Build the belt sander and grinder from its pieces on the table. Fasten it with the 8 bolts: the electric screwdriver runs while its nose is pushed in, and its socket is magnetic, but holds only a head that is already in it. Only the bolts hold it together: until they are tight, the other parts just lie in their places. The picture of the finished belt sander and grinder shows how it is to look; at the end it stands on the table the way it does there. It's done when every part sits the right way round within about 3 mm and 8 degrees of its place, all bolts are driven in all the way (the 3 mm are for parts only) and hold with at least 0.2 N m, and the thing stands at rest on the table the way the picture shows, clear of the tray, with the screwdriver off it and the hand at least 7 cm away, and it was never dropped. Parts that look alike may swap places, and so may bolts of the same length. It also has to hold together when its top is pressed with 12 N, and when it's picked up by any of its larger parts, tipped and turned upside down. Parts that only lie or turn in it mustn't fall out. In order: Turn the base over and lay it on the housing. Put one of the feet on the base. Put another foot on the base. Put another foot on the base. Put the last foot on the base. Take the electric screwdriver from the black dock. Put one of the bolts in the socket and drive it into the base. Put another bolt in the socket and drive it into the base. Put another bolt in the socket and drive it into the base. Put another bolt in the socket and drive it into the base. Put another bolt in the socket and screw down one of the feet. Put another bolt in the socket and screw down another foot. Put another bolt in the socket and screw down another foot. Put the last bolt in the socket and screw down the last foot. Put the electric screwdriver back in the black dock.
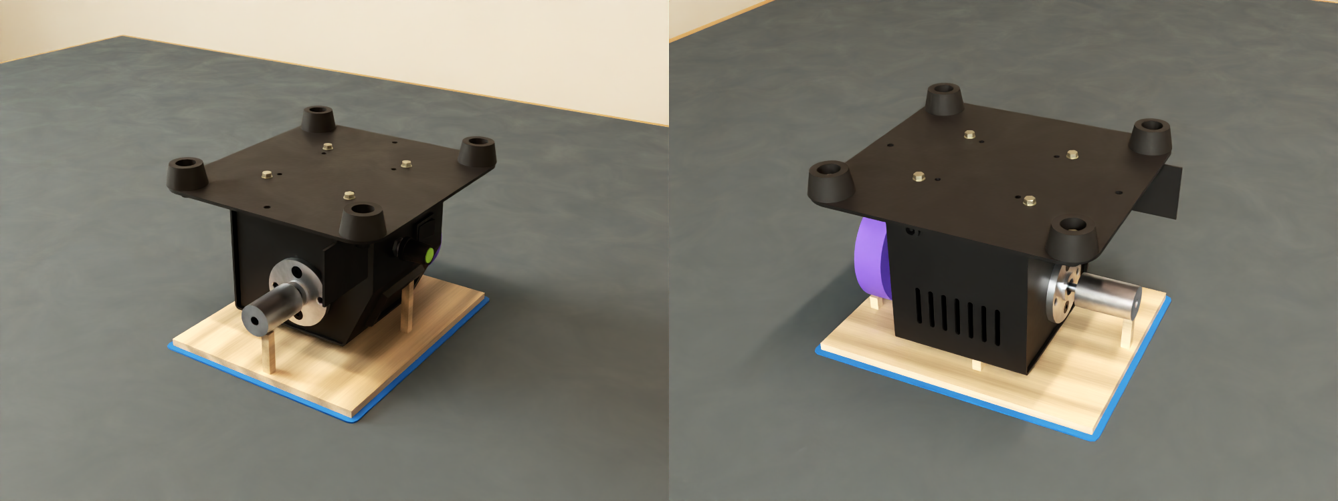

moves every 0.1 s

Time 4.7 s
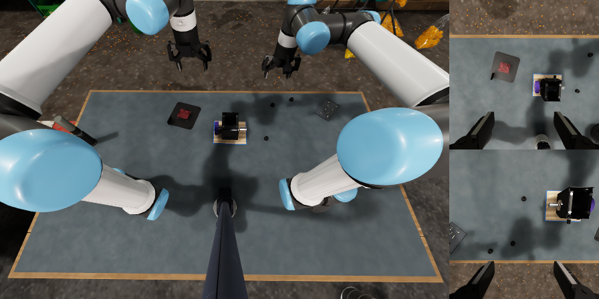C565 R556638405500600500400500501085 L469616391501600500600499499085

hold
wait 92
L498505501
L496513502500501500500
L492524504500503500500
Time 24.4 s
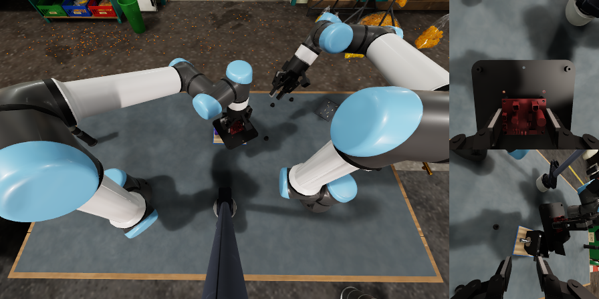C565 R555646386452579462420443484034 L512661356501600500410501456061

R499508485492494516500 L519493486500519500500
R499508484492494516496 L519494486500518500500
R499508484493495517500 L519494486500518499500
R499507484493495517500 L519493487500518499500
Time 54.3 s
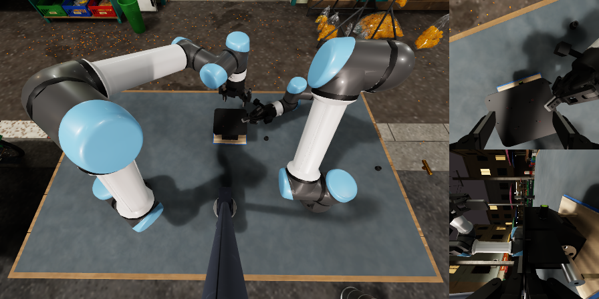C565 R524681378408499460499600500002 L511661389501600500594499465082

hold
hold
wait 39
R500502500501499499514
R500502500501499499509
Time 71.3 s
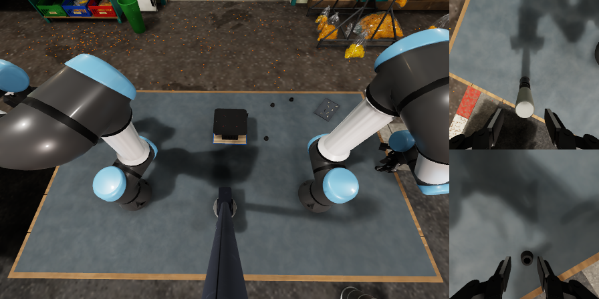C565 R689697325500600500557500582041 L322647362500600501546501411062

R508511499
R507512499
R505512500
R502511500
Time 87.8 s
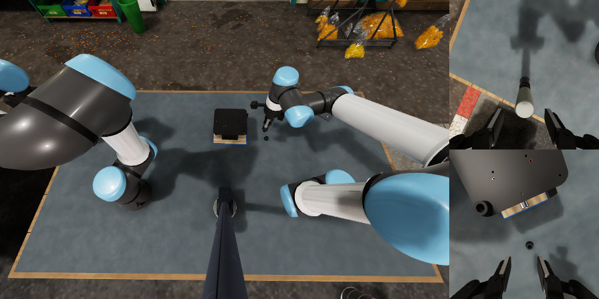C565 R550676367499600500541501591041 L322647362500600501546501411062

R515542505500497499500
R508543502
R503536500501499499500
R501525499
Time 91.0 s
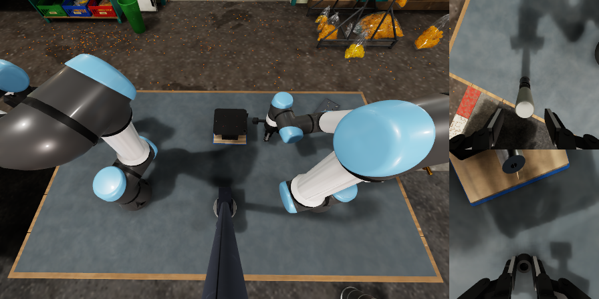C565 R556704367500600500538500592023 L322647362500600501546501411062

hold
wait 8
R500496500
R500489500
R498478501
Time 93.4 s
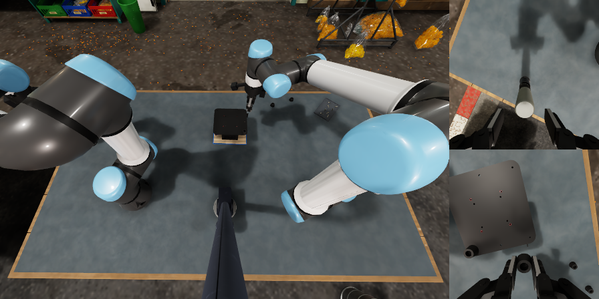C565 R528667389501600499527501596023 L322647362500600501546501411062

R481517515
R490518508
R496516504 L500500500
R500511501
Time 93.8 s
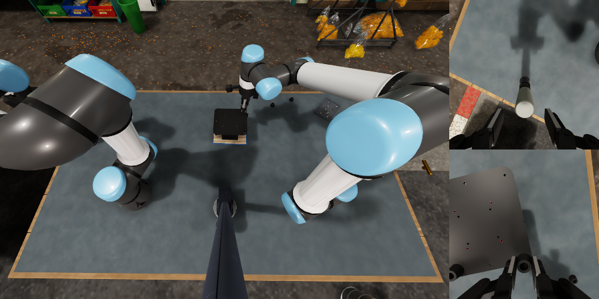C565 R524674392500600500525500597023 L322647362500600501546501411062

R501506500
hold
hold
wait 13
R500503500
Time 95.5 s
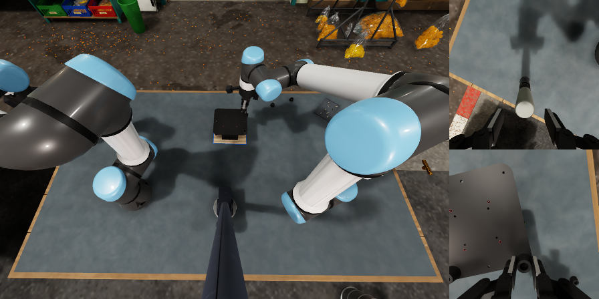C565 R524675392500600500525500597023 L322647362500600501546501411062

R501504501
R501503501
R500501500
R499501500
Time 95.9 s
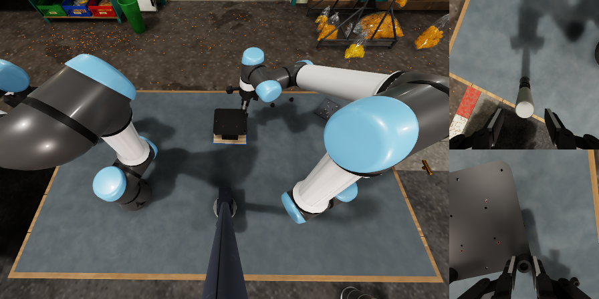C565 R524676393500600500525500597023 L322647362500600501546501411062

R499501500
hold
R500501500
hold
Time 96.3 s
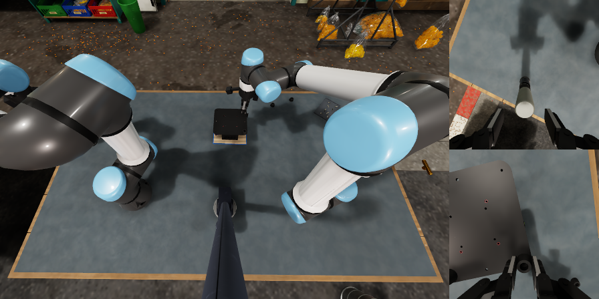C565 R524677393500600500525500597023 L322647362500600501546501411062

R499501500
R499501500
R500501500
R500500500
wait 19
R500500500500500500515
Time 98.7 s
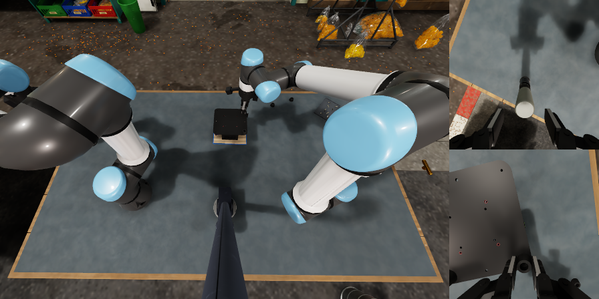C565 R524677393500600500525500597023 L322647362500600501546501411062

R500500500500499500513
hold
hold
R500497500
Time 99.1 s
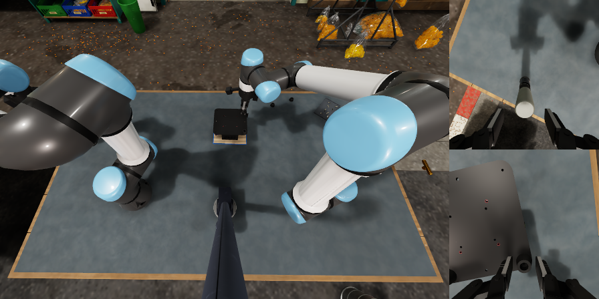C565 R524677393500600500524500597036 L322647362500600501546501411062

R501490500
R502483501
R504479503499498500500
R509483507499495500505
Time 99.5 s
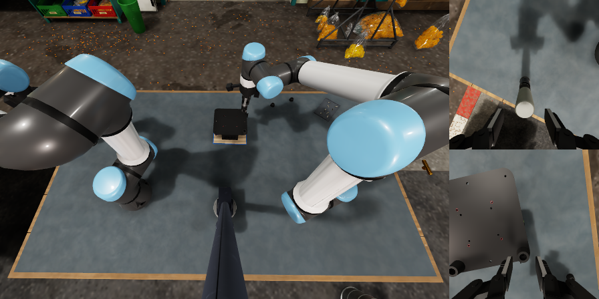C565 R525671393500600500523500597036 L322647362500600501546501411062

R518493514500489500500
R525505518500484500500
R528510519500482500500
R528510519500482500500
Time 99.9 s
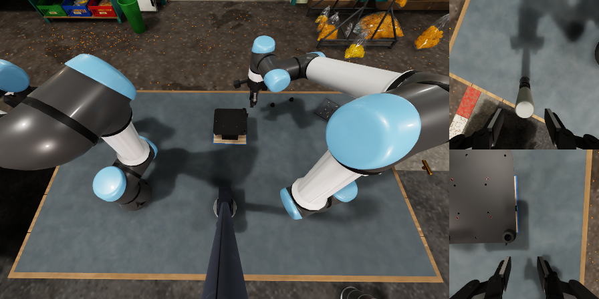C565 R535671400500600500502500600041 L322647362500600501546501411062

R529510519500483499500
R530510520500483499500
R529509520500482500500
R529508521501482500500
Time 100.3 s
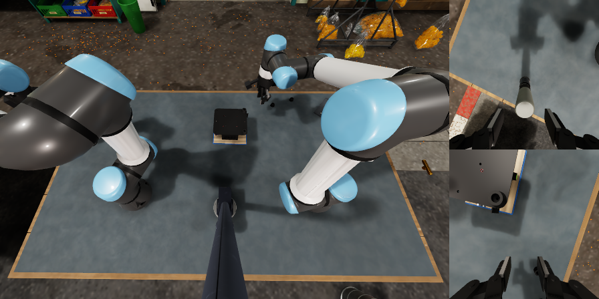C565 R547675409500600499476501597041 L322647362500600501546501411062

R530508520501483499500
R530509520500483499500
R530509520500482500500
R529511520500482500500
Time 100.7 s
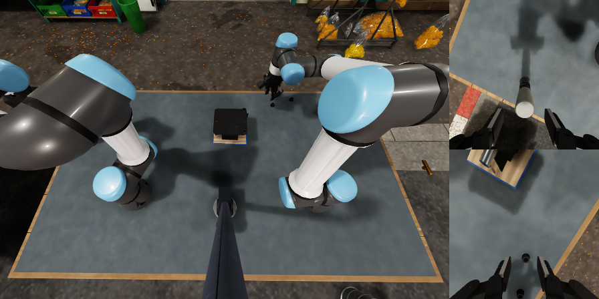C565 R559678416500600499454501589041 L322647362500600501546501411062

R527517519500483499500
R523524517501486499500
R516531510501491500500
R510532504500496500500
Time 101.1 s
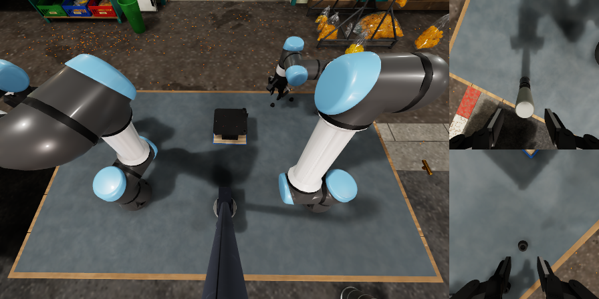C565 R570687424500600499435500576041 L322647362500600501546501411062

R504526500
R501516500501499499500
hold
R499501500
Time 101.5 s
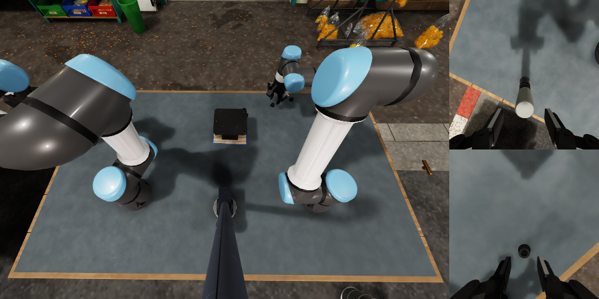C565 R571696425500600499432501574041 L322647362500600501546501411062

hold
hold
hold
R500500500
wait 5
R500501500
R500507499
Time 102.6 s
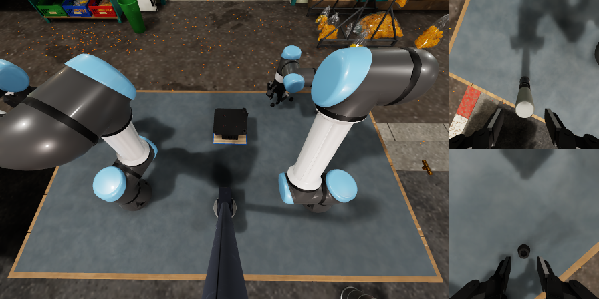C565 R571696425501600500432501574041 L322647362500600501546501411062

R500513498
R500515498
R500513499
R500510499
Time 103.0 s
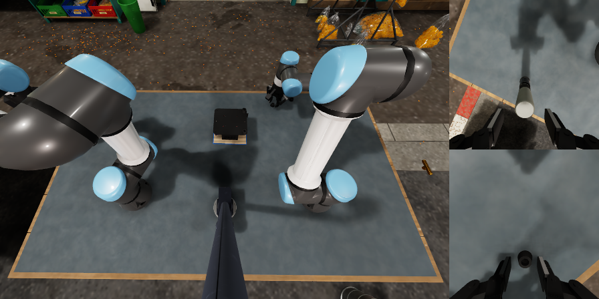C565 R571702424501600500432501574041 L322647362500600501546501411062

R500508499
hold
hold
hold
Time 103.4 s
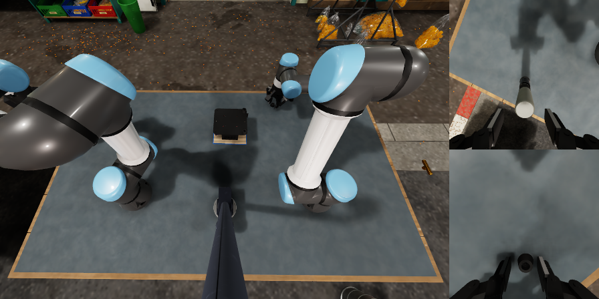C565 R571704424501600500432501574041 L322647362500600501546501411062

R500500500500500501460
hold
hold
hold
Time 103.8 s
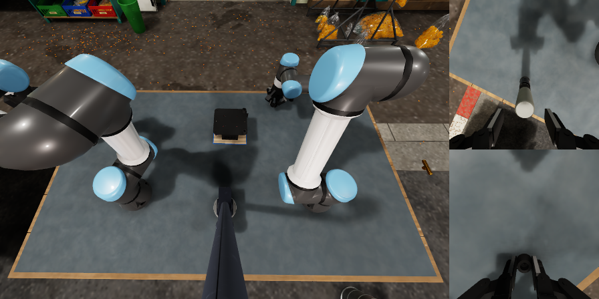C565 R571704424500600500432500574023 L322647362500600501546501411062

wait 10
R500498500
R500490500
R497480500
R491470498500499500500
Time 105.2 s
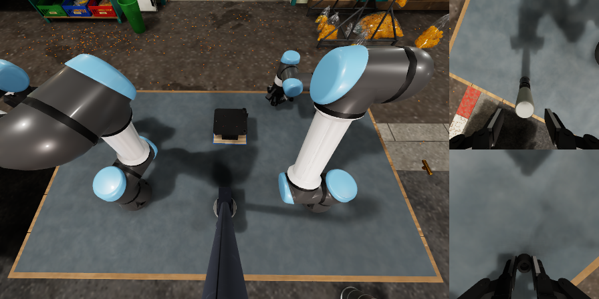C565 R571701424500600500432500574023 L322647362500600501546501411062

R483464496500497499500
R475461492500494500500
R470462488499493500500
R467461487499493500500
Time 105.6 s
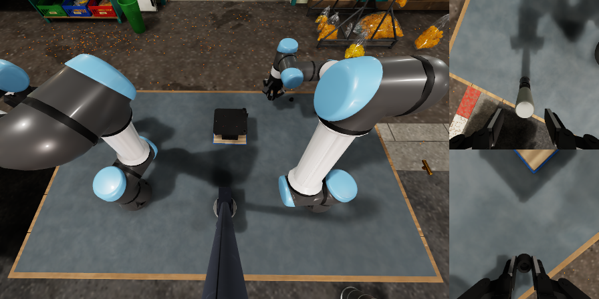C565 R561684420500600500427500569023 L322647362500600501546501411062

R467463487499492500500
R463467486499491501500
R458473484499491501500
R454480484500490500500
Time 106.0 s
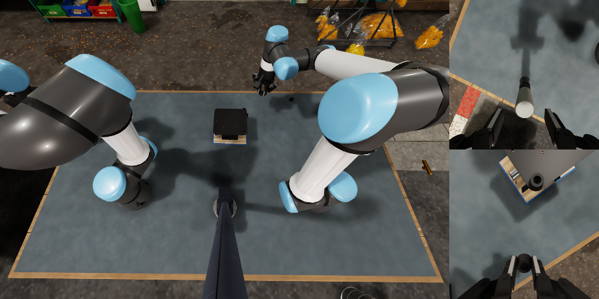C565 R545669414500600500419500559023 L322647362500600501546501411062

R452487484500489500500
R450494483499489500500
R449499482499489501500
R451503482500488501500
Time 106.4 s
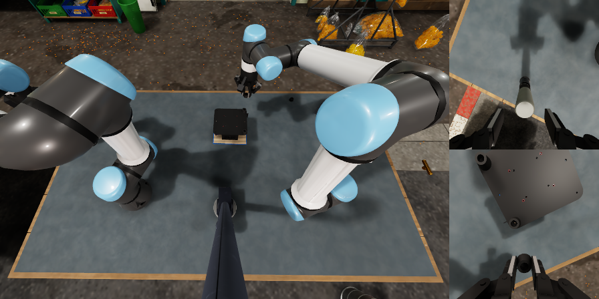C565 R523666407501600499411501545023 L322647362500600501546501411062

R453503481500488501500
R454504482500489501500
R454505482500489501500
R455505484500489501500
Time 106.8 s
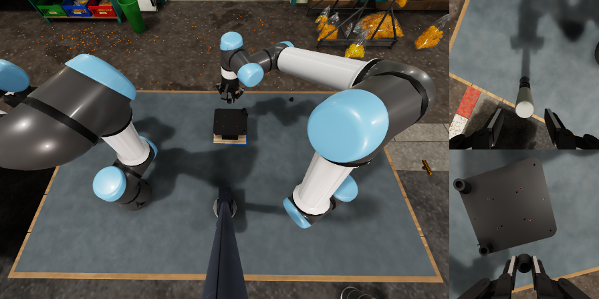C565 R503668399501600500404501528023 L322647362500600501546501411062

R460505487500490501500
R472510491500493501500
R483514494500496501500
R493515498
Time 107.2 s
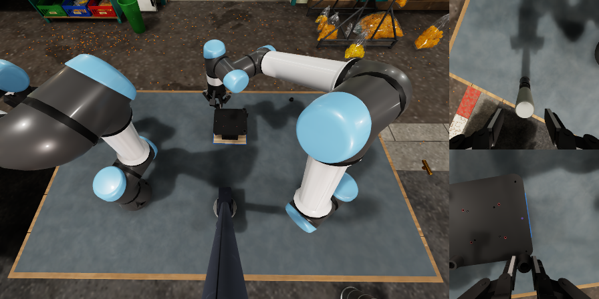C565 R490672394500600500402501518023 L322647362500600501546501411062

R499512499
R501507500
hold
hold
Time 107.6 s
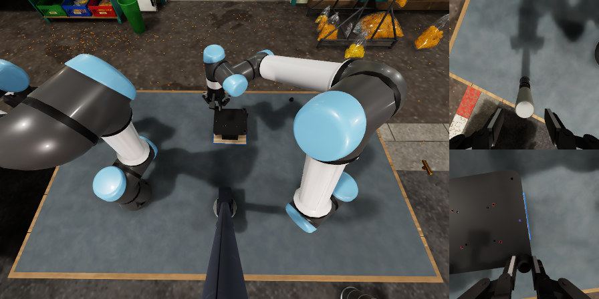C565 R490675394500600500402500517023 L322647362500600501546501411062

hold
R500500500
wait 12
R500502499
R500503498
R500503498
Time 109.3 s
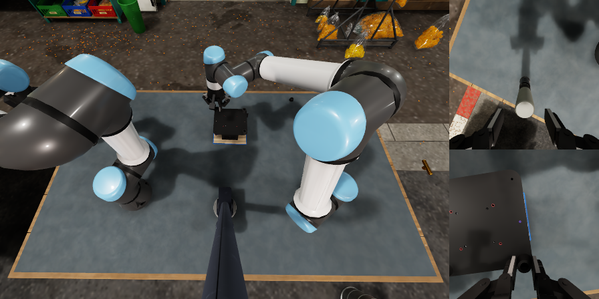C565 R490676393500600500402500517023 L322647362500600501546501411062

hold
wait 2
R500500501
hold
R500501500
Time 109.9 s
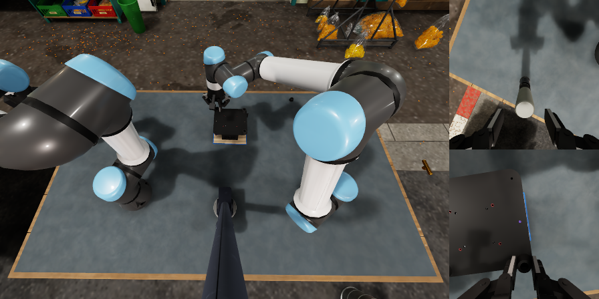C565 R490676393500600500402500517023 L322647362500600501546501411062

hold
R499501500
R499501500
hold
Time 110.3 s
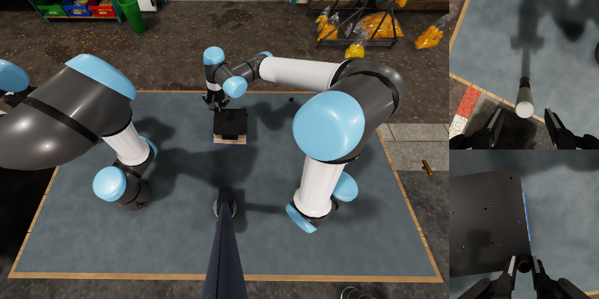C565 R489676393500600500402500517023 L322647362500600501546501411062

R500501500
hold
R501500499
R500500500
R500500500
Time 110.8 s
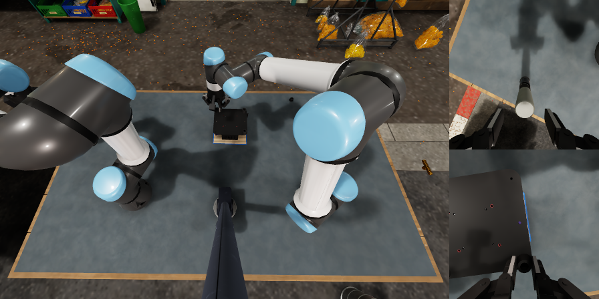C565 R489676393500600500402500517023 L322647362500600501546501411062

hold
hold
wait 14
R500500500500500500514
R500500500500500500513
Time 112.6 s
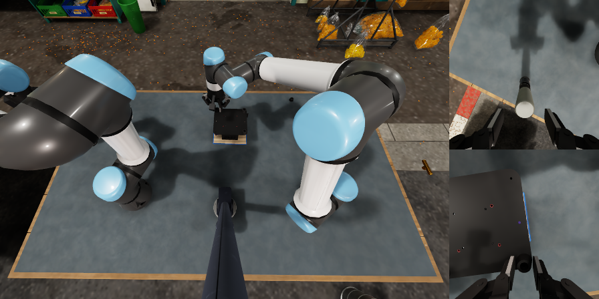C565 R489677393500600500402500517039 L322647362500600501546501411062

hold
hold
R500499500
R500492500
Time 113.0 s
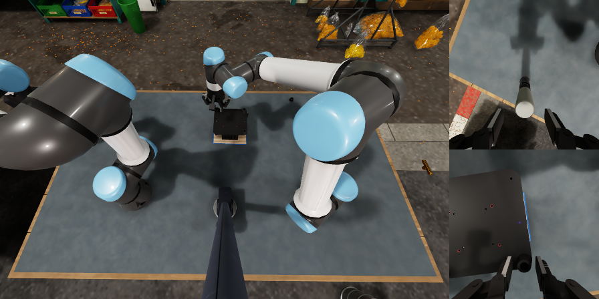C565 R489676393500600500402500517036 L322647362500600501546501411062

R501484501
R506479503500498500500
R514482506500497499504
R528491512500494500500
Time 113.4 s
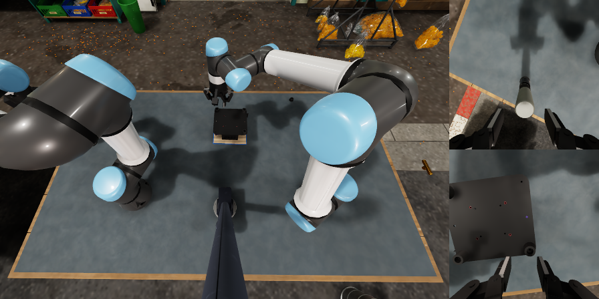C565 R494668395500600500401500514040 L322647362500600501546501411062

R541502515500490500497
R548508517500489500500
R548508517500489500500
R549507517500488499500
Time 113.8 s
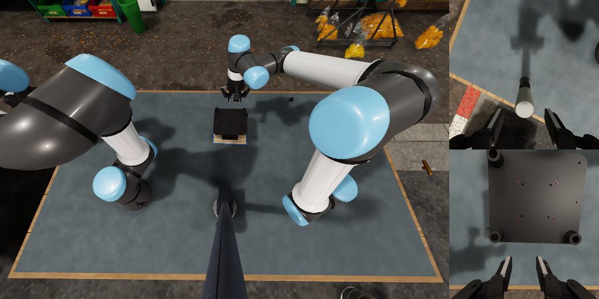C565 R514671402499600500400499498038 L322647362500600501546501411062

R549505516500488499503
R549505517500489499500
R548505517500489499500
R550507517500489499500
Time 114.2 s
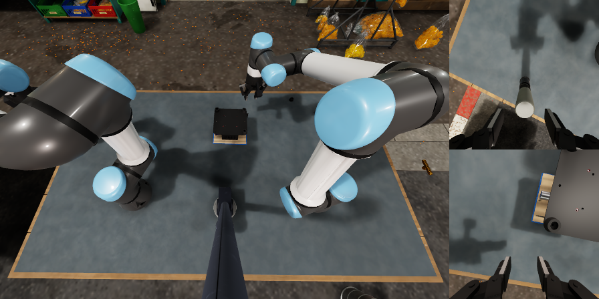C565 R535674410500600499402500480041 L322647362500600501546501411062

R549507518500489500500
R549508520500489500500
R549507521501489499500
R549506519501489499500
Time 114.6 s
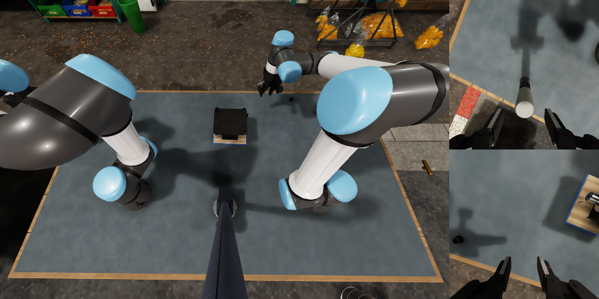C565 R557677418499600500407499464041 L322647362500600501546501411062

R549505518500488499500
R549505517500489499500
R550506518500489499500
R547506518500489499500
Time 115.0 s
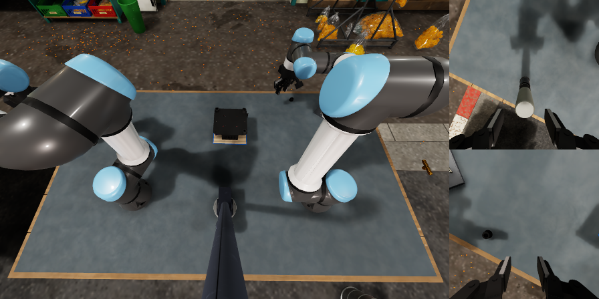C565 R578679426500600499414499448041 L322647362500600501546501411062

R546508519500489499500
R545511519501489500500
R543517517501490500500
R531526511500493499500
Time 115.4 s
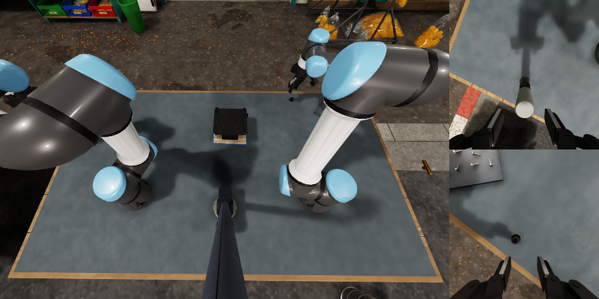C565 R597685433499600500424499436041 L322647362500600501546501411062

R518535505500496499500
R508531502
R504522500 L500500500
R501509500
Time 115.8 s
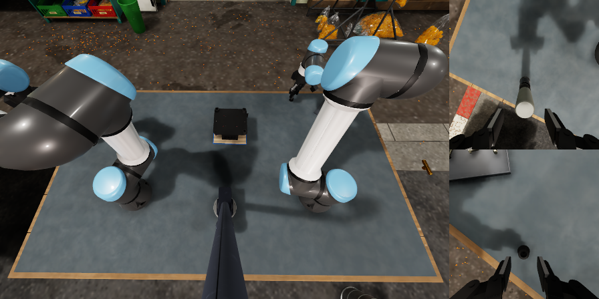C565 R601696434500600499425499434041 L322647362500600501546501411062

hold
R499500500
hold
hold
R500500500500499500500
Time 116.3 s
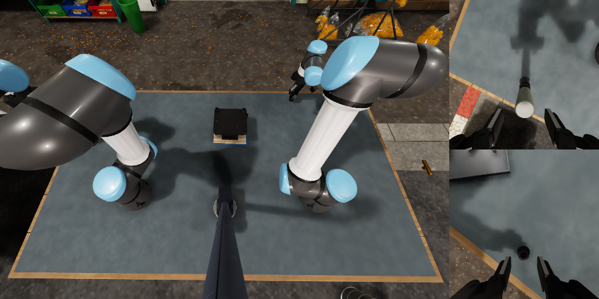C565 R601697434500600500425500434041 L322647362500600501546501411062

hold
hold
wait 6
R500501500
R500506500
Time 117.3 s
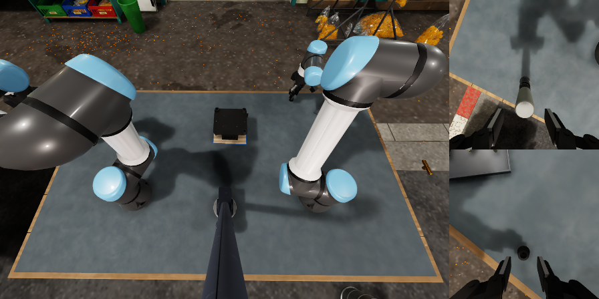C565 R601697434500600500426500433041 L322647362500600501546501411062

R500511501
R500514501
R500513501
R500512501
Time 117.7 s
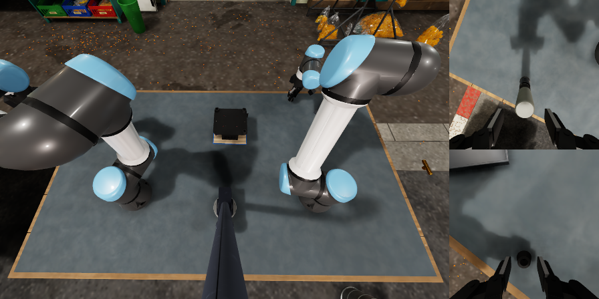C565 R601702435500600500426500433041 L322647362500600501546501411062

R500509500
R500505500
hold
hold
